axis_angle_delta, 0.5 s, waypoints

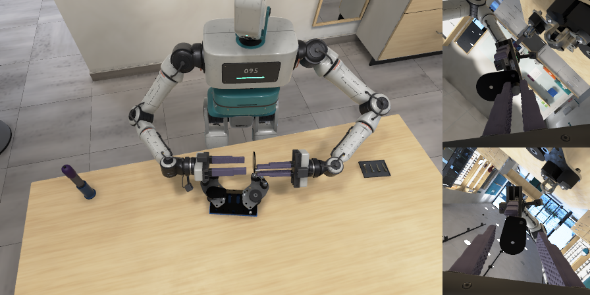R 420 -42 209, 2 100 0, -86 2 -51, 68. L 438 21 202, 1 -100 0, 62 0 -78, 14. Base. Camera 926 -127 1114, -54 1 -84, 4 100 -1

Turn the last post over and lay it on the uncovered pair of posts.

right position: 0.0 0.2 0.1; rotation: -0.06 0.27 0.96 0.9
left position: -0.1 0.0 0.0; rotation: 0.53 -0.53 -0.66 0.1; gripper: 0.0
base: 0.0 0.0 0.0
